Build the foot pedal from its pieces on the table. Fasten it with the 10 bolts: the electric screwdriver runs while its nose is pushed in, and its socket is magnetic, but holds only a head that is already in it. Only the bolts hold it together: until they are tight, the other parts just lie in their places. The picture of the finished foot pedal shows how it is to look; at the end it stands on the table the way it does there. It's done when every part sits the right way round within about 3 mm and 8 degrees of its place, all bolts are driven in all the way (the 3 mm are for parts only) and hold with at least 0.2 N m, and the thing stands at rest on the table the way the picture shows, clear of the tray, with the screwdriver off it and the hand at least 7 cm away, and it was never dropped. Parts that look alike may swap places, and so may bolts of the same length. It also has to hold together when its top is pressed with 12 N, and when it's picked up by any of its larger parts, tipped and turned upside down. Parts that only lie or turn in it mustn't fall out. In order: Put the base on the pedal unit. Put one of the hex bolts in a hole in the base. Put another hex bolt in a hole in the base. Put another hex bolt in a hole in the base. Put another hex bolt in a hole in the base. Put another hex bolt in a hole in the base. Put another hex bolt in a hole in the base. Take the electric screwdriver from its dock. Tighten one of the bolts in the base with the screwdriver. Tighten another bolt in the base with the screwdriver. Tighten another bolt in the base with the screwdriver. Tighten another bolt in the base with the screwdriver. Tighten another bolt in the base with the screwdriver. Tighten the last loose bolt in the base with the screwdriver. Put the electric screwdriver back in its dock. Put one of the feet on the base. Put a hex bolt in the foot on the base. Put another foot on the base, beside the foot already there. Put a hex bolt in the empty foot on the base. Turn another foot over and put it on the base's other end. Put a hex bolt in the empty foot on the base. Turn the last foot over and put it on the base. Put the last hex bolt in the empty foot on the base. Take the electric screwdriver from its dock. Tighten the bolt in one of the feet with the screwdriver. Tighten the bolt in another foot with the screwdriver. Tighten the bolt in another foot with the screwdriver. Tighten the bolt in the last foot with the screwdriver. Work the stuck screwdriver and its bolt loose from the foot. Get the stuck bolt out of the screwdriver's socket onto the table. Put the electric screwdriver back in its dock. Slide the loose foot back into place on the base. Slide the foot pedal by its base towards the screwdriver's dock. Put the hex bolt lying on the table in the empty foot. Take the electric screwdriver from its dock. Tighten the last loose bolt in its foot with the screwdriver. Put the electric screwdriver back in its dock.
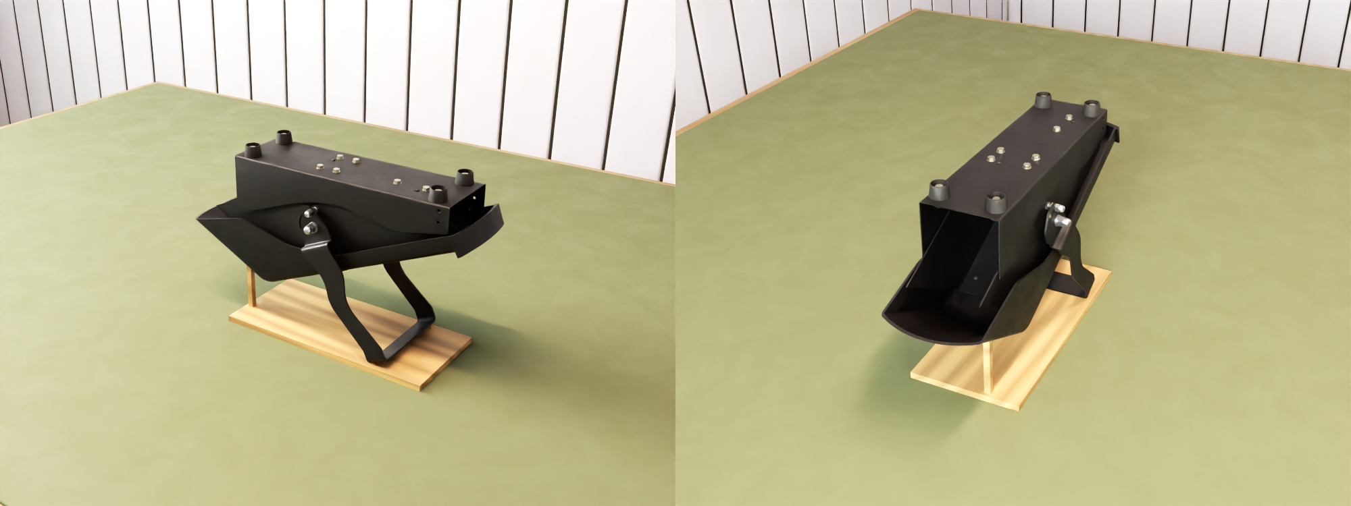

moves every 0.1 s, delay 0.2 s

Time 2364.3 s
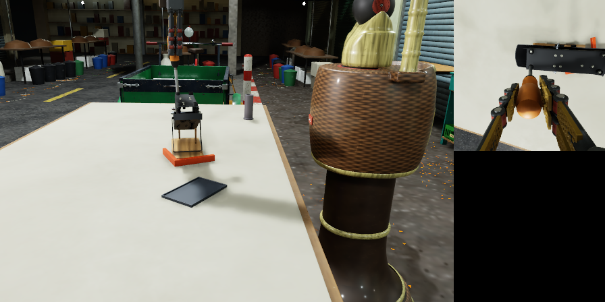C518 R456516577493599515523516404036e549394566

hold
hold
hold
hold
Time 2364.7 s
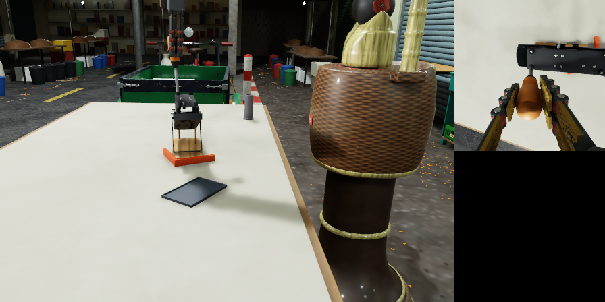C518 R456516576492598518522519404036e549393565

R507520500
R507519502499500498500
hold
R509519503
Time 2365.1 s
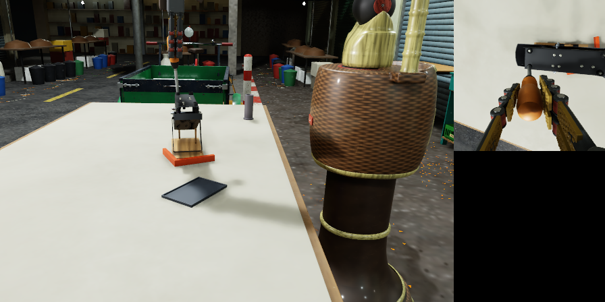C518 R456517574492598520523521405037e549394564

hold
R509519502
R509520501501500499500
R509522499502500500500e490505495
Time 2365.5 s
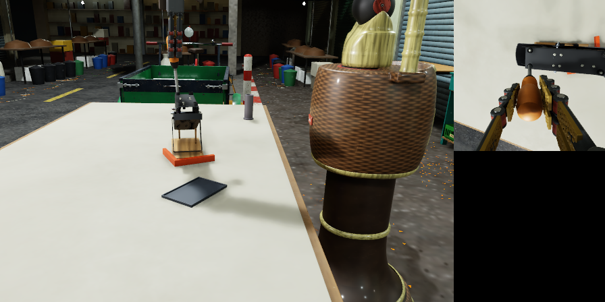C518 R456517574492598520523521405036e549394564

R509524498503500500500
R509524498503499499500
R508526498503499499500
R508526497503500499500
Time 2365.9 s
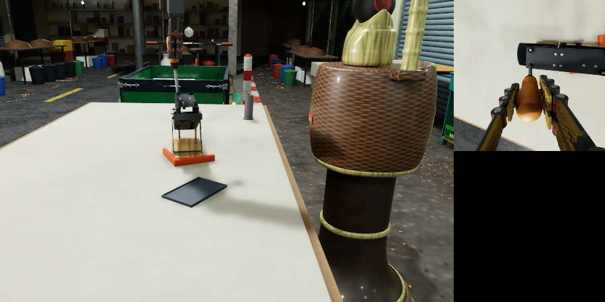C518 R456517573490597524522525406036e549393562

R509525498502500499500
hold
R509523500
hold
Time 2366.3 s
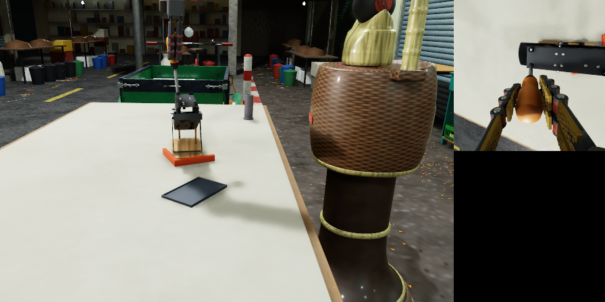C518 R456518572489596527522529407036e548394561

hold
hold
hold
hold
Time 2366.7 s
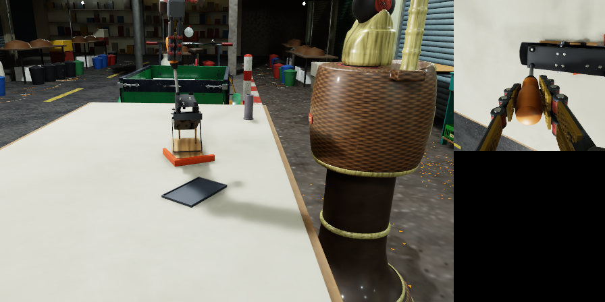C518 R456518572489595528522530407036e548394560

R509519500
R508517501498500497500
R508515502497500497500
R507514503
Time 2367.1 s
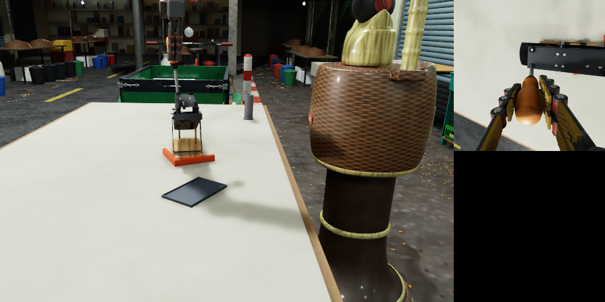C518 R456518573489595528522530407035e548394560

R507512504498500498500
R507510504498500498500
R506509505498500498500
R505508505
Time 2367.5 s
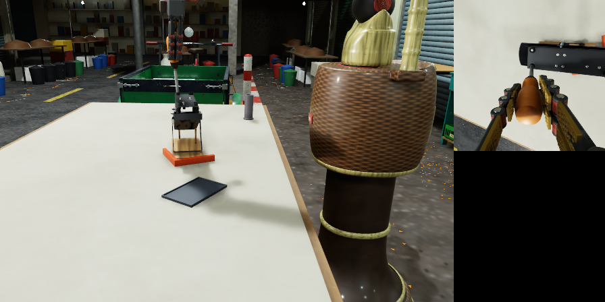C518 R456518574490596525522527406035e549393561

R505508504499500498500
hold
hold
R506508502
